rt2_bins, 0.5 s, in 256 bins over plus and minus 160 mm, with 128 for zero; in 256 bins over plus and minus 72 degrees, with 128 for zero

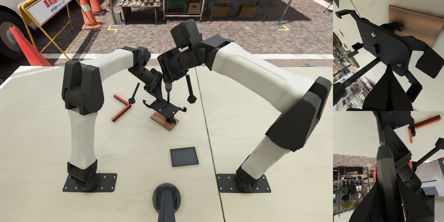R 389 -5 244, 56 51 -65, -67 74 1, 30. L 402 31 116, -13 -73 -67, 63 46 -63, 0. Camera -85 0 639, 62 0 -78, 0 -100 0

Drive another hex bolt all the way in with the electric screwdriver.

0 128 128 127 128 128 128 187 128 128 128 128 128 128 255
